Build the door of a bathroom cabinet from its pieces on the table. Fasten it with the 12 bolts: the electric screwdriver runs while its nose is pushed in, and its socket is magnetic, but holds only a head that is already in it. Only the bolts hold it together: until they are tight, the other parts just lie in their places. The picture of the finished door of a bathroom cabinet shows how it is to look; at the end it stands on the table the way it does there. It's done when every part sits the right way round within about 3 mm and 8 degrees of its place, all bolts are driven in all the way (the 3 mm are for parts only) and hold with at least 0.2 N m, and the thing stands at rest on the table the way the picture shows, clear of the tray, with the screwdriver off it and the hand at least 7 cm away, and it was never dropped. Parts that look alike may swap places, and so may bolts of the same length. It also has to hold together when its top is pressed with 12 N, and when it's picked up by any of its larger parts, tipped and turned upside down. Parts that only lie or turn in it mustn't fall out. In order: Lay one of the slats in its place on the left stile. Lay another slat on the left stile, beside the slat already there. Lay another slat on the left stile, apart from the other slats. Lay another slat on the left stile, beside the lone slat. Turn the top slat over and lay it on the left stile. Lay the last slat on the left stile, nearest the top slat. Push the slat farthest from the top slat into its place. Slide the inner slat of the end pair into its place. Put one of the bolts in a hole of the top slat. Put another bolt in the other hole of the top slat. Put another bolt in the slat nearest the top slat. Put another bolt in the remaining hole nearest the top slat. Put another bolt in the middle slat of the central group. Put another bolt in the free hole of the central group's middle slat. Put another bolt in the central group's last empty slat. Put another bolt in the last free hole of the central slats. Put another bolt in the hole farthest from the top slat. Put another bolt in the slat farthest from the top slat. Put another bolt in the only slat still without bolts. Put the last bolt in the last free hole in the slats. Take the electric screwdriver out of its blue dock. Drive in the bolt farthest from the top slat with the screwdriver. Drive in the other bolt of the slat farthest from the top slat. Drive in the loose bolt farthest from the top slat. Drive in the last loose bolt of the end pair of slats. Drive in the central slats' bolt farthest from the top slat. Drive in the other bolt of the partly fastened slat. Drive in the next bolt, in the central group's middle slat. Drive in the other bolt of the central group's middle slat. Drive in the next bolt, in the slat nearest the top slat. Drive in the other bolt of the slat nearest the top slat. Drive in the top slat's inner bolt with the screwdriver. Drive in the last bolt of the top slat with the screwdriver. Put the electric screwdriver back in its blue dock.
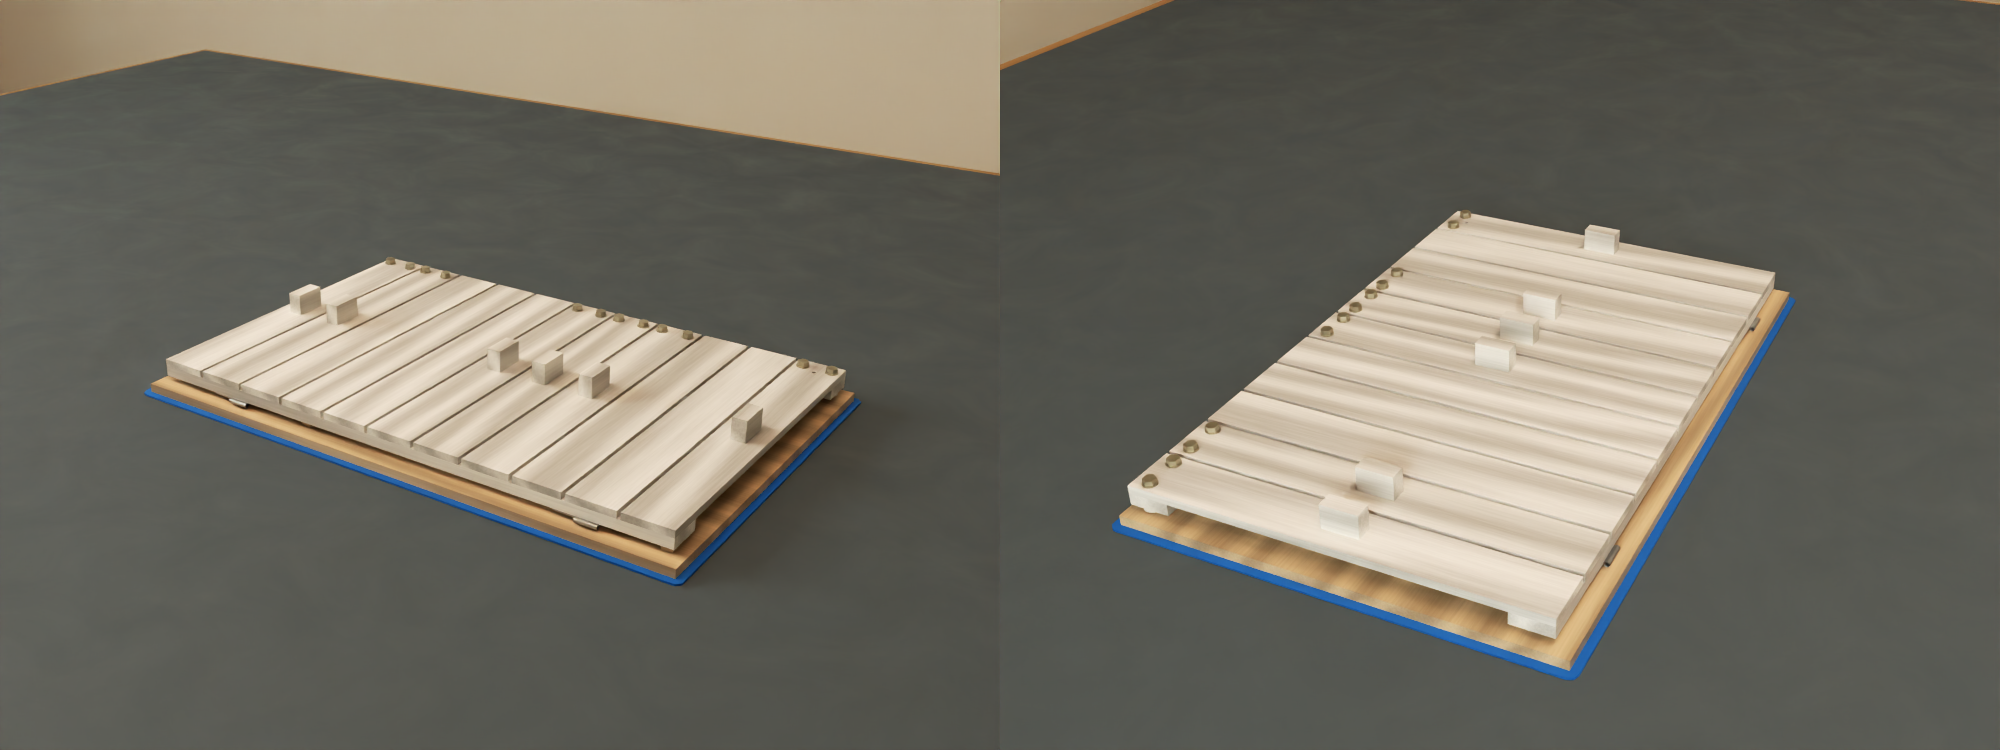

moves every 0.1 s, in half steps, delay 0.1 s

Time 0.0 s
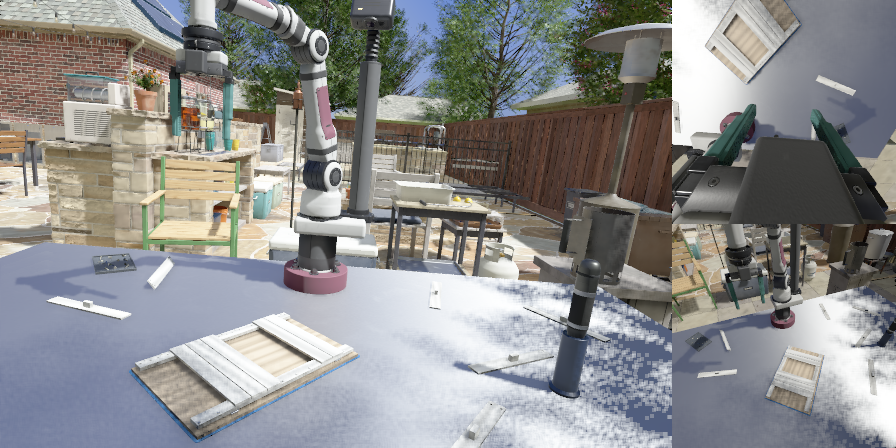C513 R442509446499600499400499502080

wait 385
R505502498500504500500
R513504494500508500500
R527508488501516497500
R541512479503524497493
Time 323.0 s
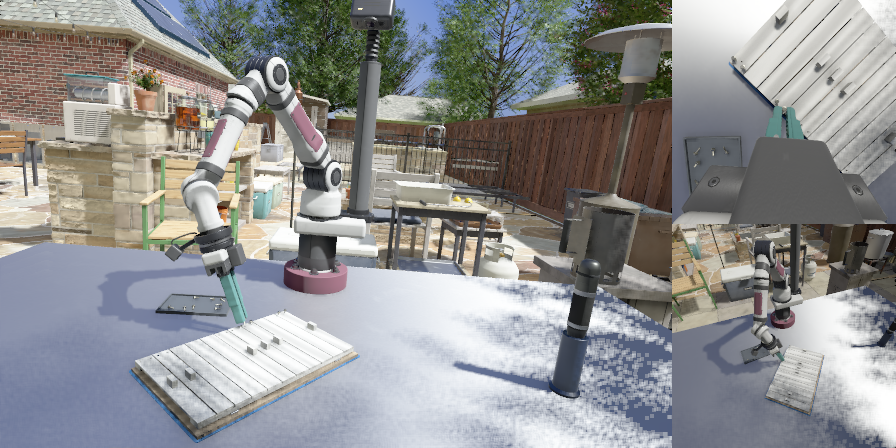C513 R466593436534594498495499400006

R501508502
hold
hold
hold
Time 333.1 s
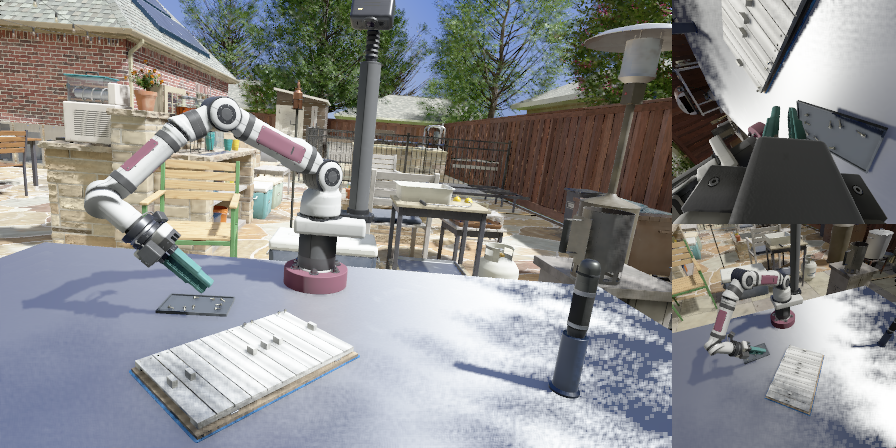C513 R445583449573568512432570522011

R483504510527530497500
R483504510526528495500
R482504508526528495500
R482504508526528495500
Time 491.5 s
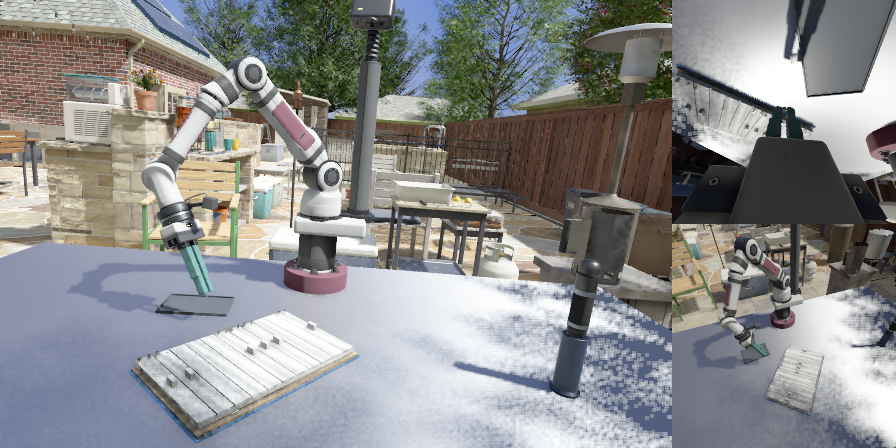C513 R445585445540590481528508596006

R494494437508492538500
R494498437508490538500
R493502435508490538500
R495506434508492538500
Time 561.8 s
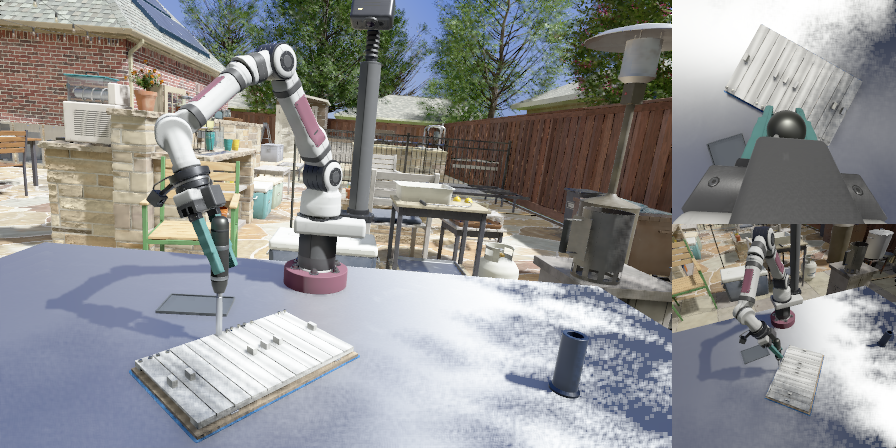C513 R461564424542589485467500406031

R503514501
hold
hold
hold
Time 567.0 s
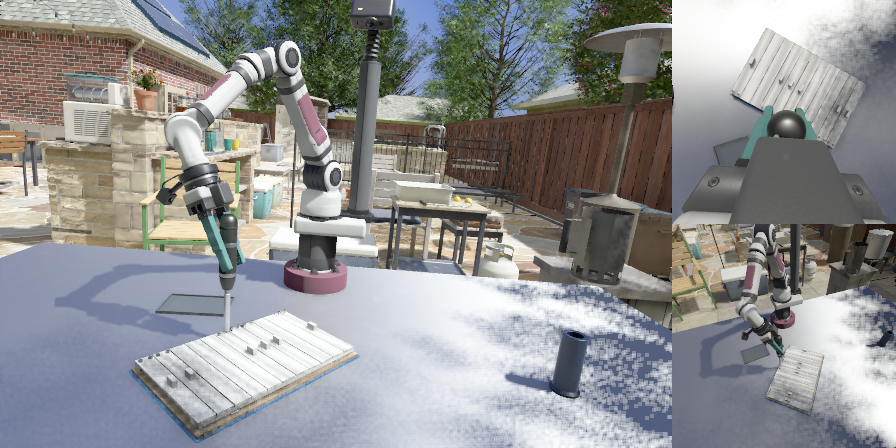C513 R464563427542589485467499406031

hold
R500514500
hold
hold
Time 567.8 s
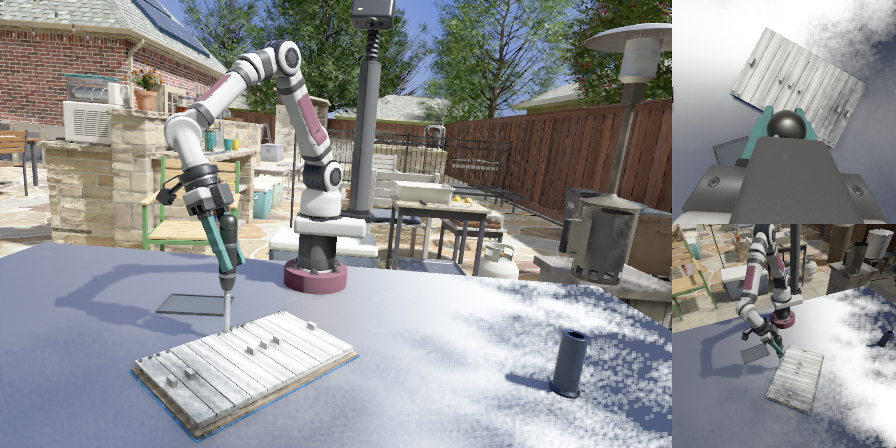C513 R464564427542589485467499406031

hold
R502514499
R502514499
hold
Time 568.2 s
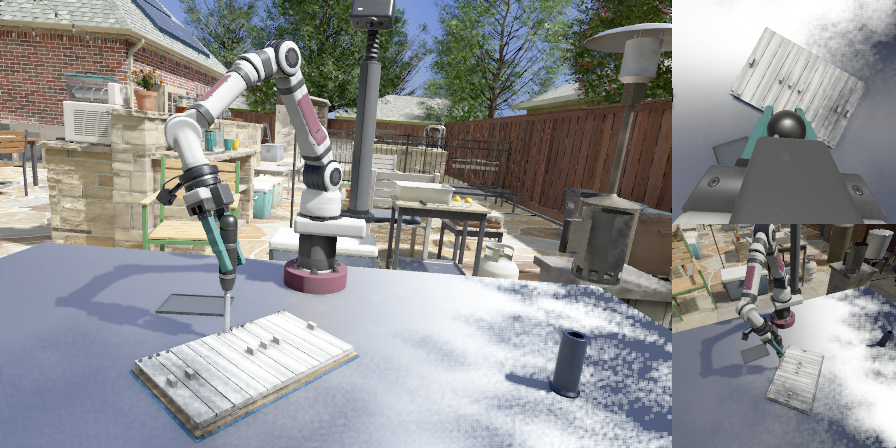C513 R464564427542589485467499406031

hold
hold
hold
R503514501
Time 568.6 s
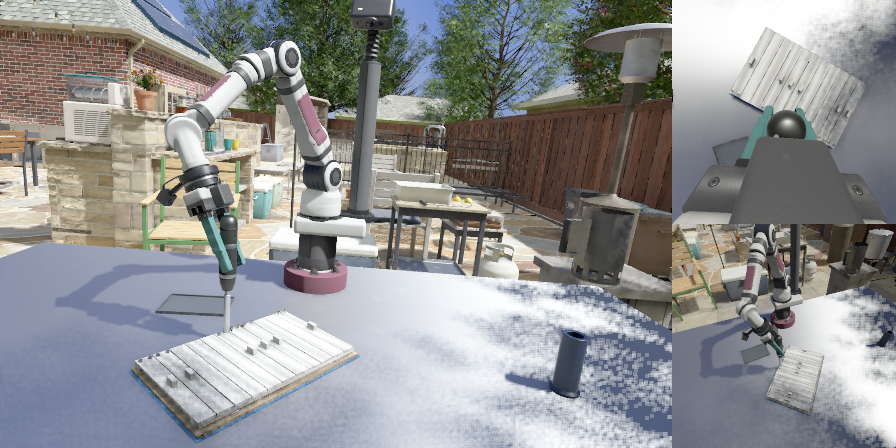C513 R464564427542589485467499406031

hold
R500514500
R500514500
hold
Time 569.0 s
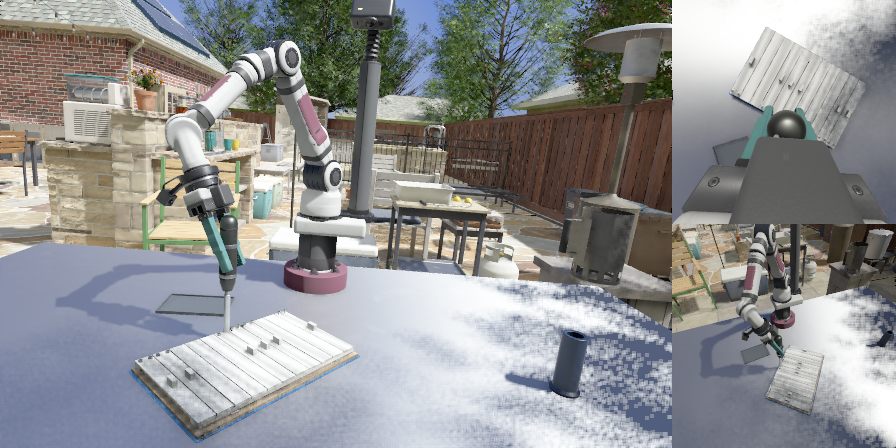C513 R464564427542589485467499406031

hold
hold
hold
R502514499
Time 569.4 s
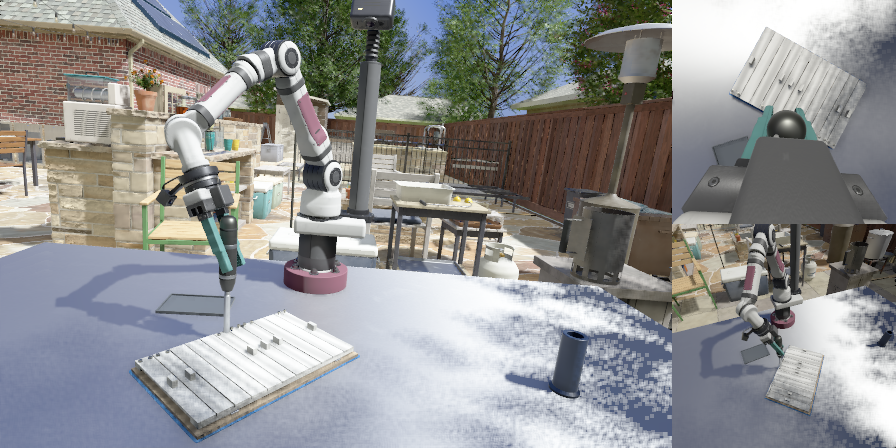C513 R464564427542589485467499406031

hold
hold
hold
R501514502
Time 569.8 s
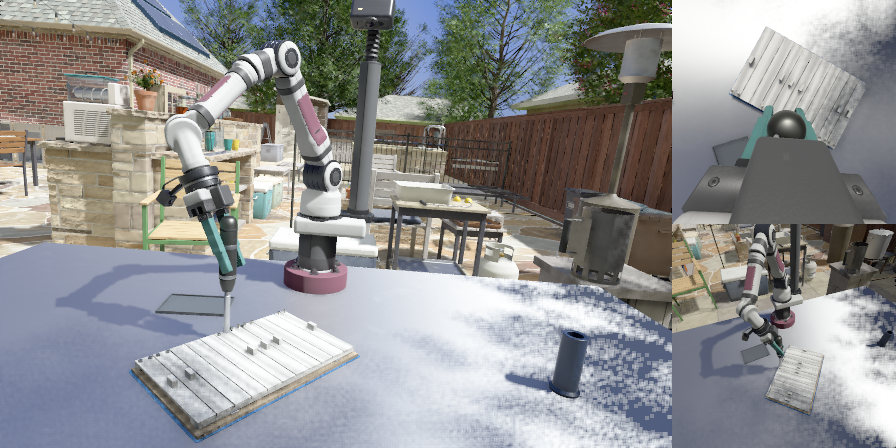C513 R464564427542590485467499406031

hold
hold
R502514499
hold
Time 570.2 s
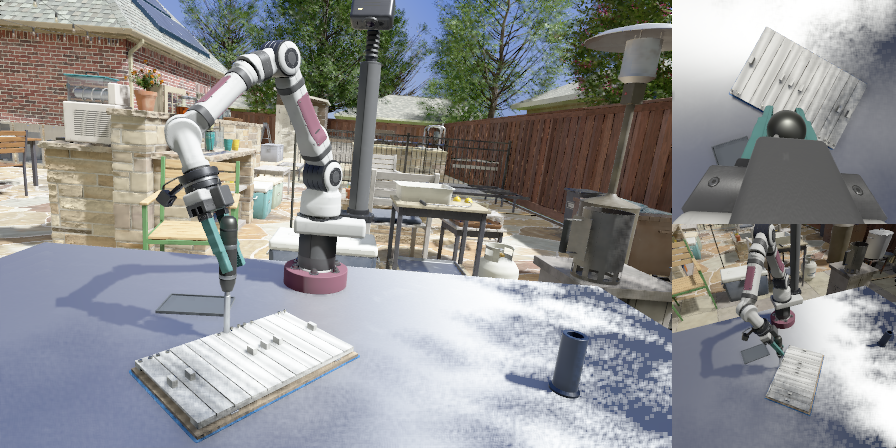C513 R464564428542589485467499406031

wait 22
R501512502
R503506501
R503496501
R503482501
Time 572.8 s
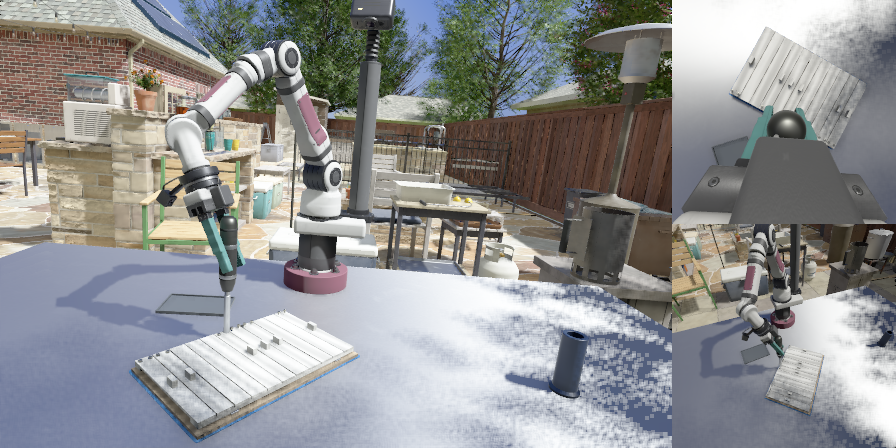C513 R464564428542589484467499406031

R503476503
R505476506
R509484509
R507498510
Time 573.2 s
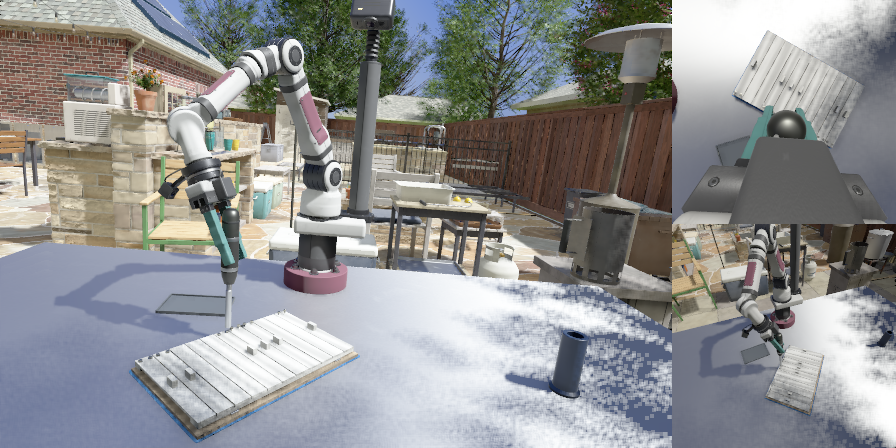C513 R465560428542590485467499406031

R505506506
R502512504
R501512502
R500512500
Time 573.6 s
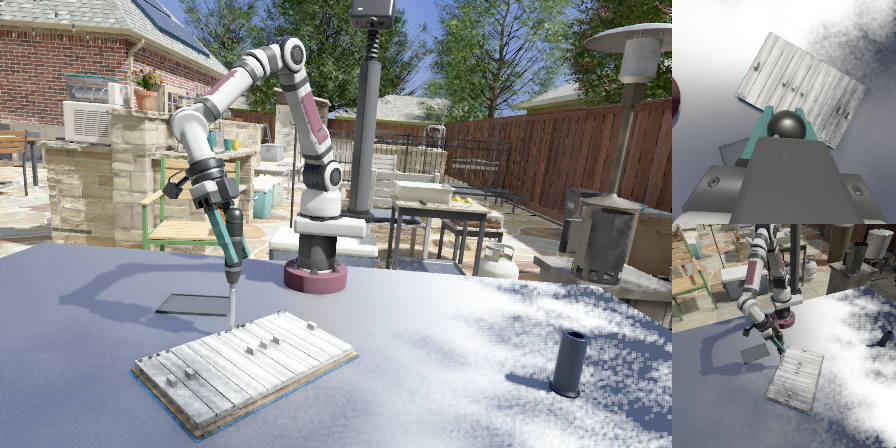C513 R466561430542590485467499406031

R500514500
R500516500
R500518500
hold
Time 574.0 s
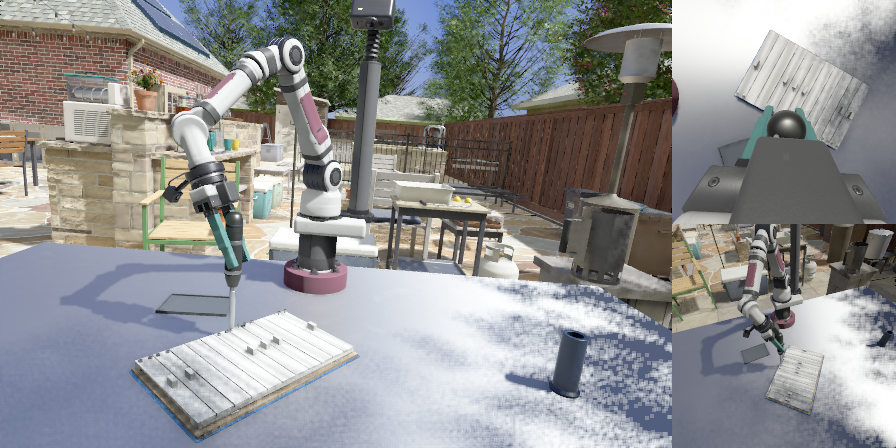C513 R466563430542590485467500405031

hold
hold
hold
R502514499
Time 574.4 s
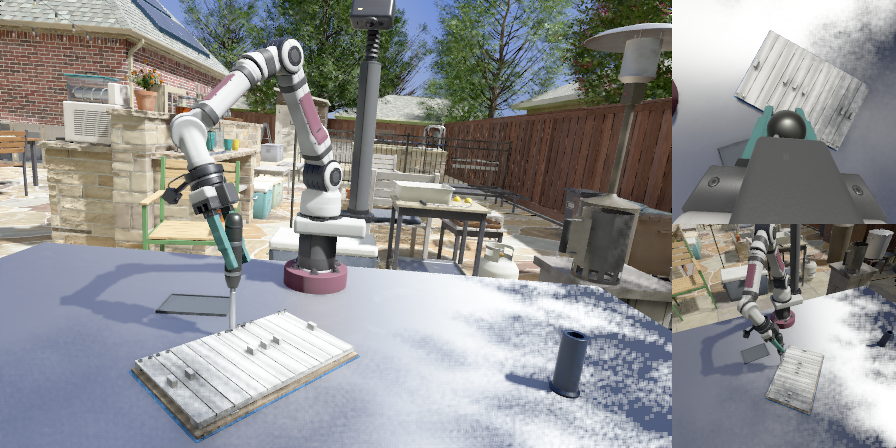C513 R466563430542589485467500406031

hold
hold
hold
hold
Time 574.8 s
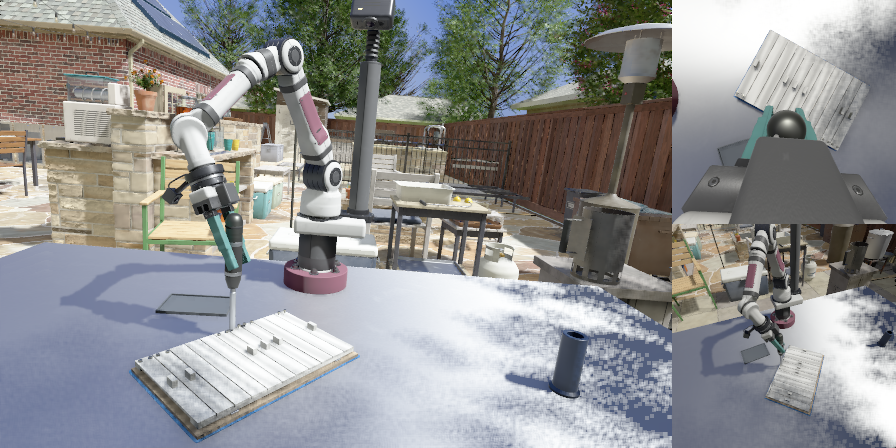C513 R466564430542589485467500406031

hold
R500514500
hold
hold
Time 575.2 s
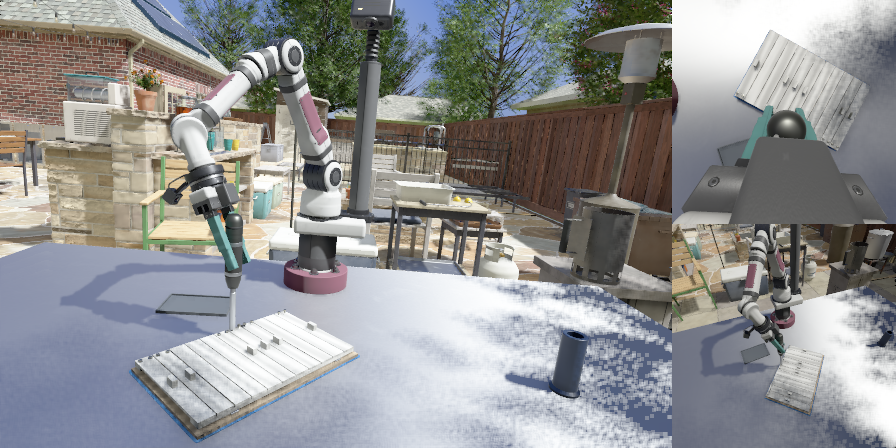C513 R466564430542589485467500406031

hold
hold
hold
R500514500
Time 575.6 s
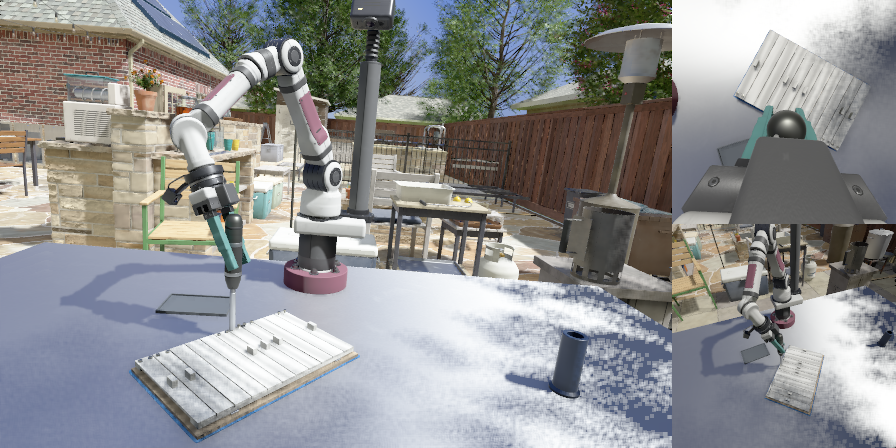C513 R466564430542589485467500406031

hold
hold
hold
hold
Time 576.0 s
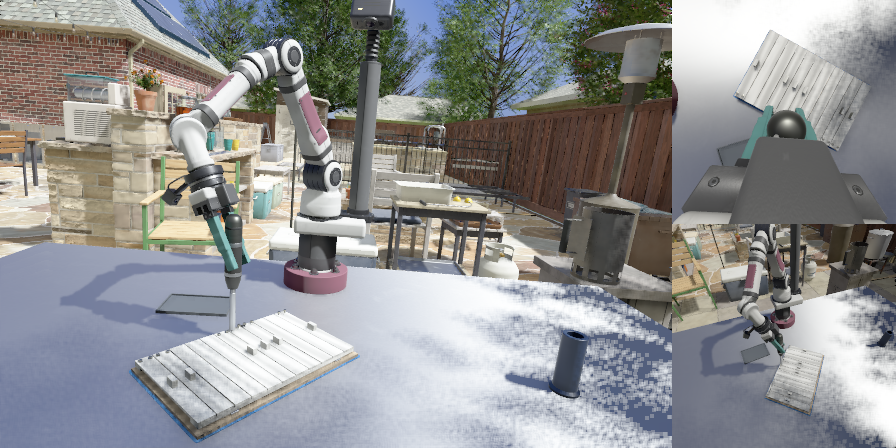C513 R466564430542589485467500406031

R503514501
hold
hold
R500514500500500500500
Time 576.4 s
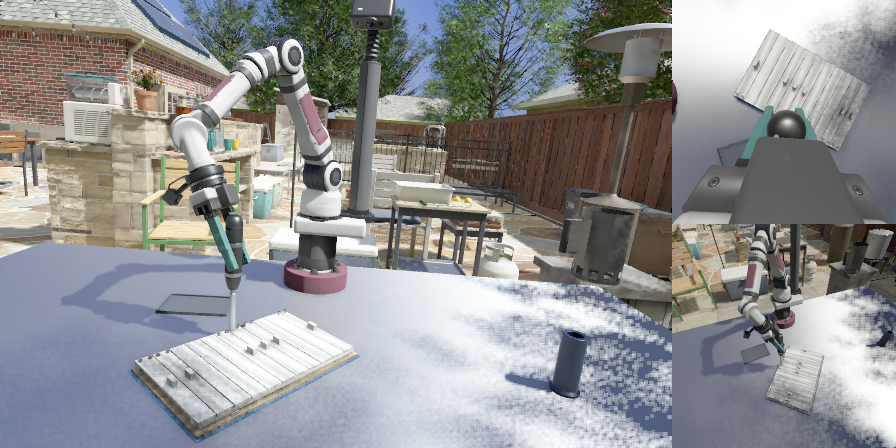C513 R466564430542589485467499406031

hold
hold
hold
hold
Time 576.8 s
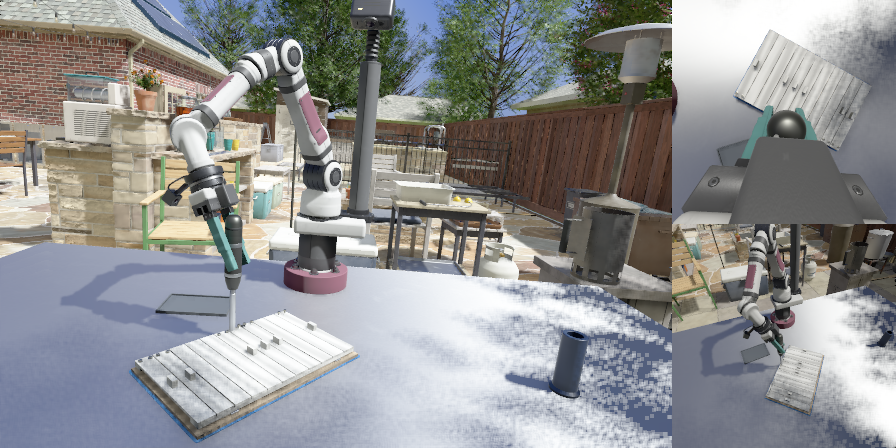C513 R466564430542589485467500406031

hold
hold
hold
hold
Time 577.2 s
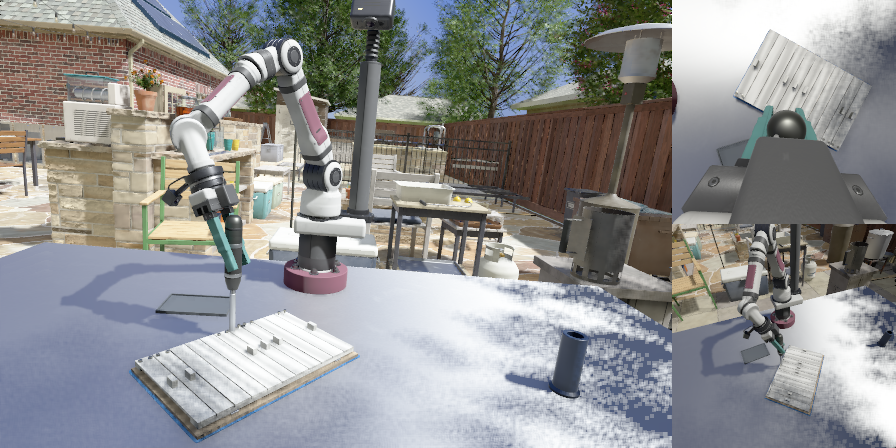C513 R466564430542589485467500406031

R500514500
hold
hold
hold
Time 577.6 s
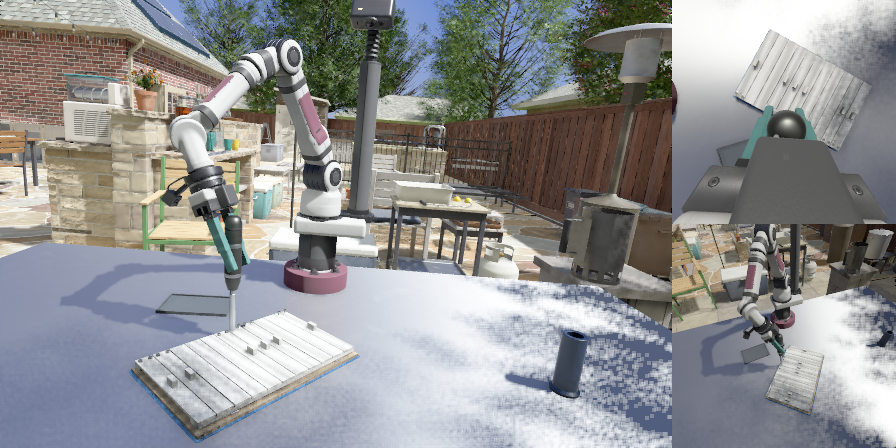C513 R466564430543589485467500406031

hold
hold
hold
hold
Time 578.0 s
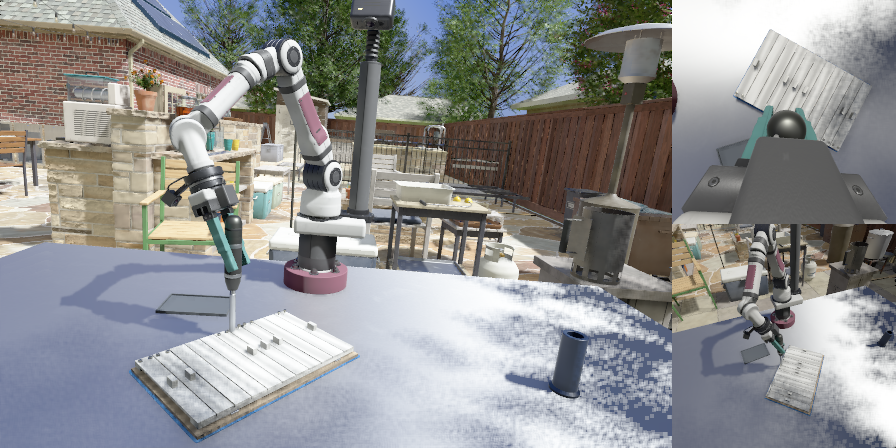C513 R466564430543589485467500406031

hold
hold
hold
hold
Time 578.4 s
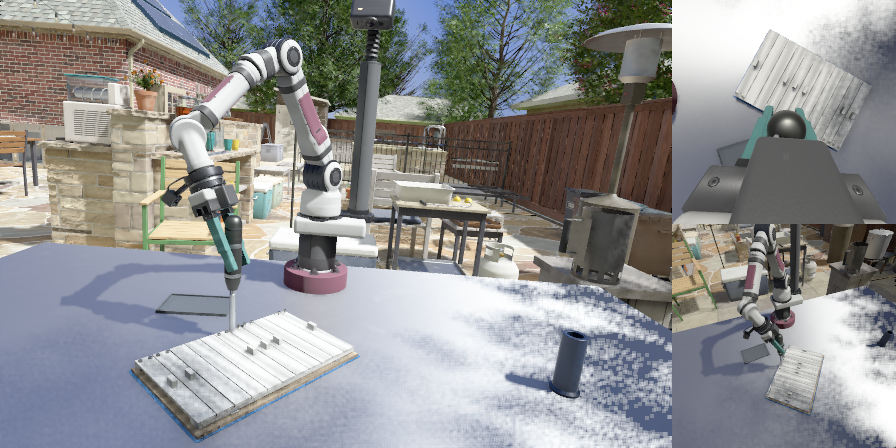C513 R466564430543589485467500406031

hold
hold
hold
hold
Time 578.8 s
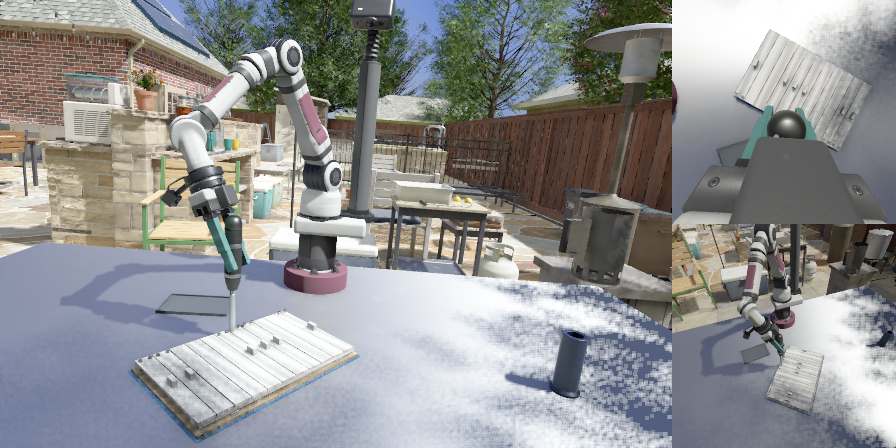C513 R466564430543589485467500406031

hold
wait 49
R503512501
R503506501
R503496501
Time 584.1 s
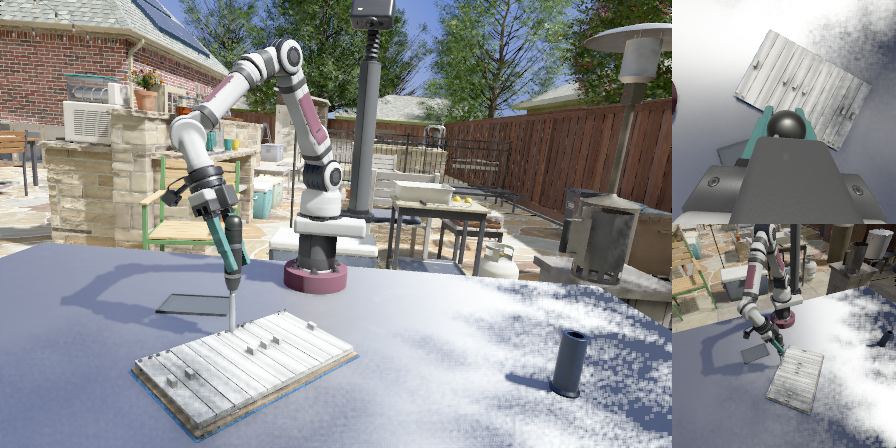C513 R466564430542589485467500406031

R501482502
R502474504
R508474507
R512482512
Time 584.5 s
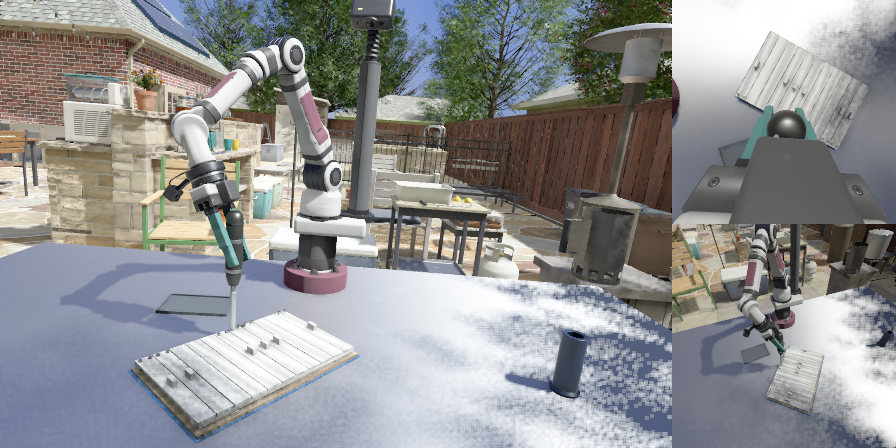C513 R466562430542589485467499406031

R513496514
R509506511
R505512506
R501514502
